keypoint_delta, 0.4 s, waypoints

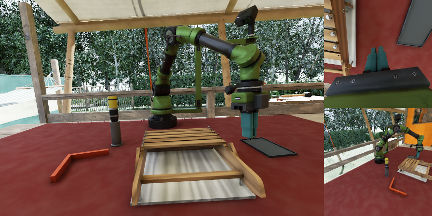R 255 157 432, 1 100 -6, 91 1 41, 6. Camera 243, -1 16 99, 100 5 0

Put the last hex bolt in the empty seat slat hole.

R481492518487493467479493439
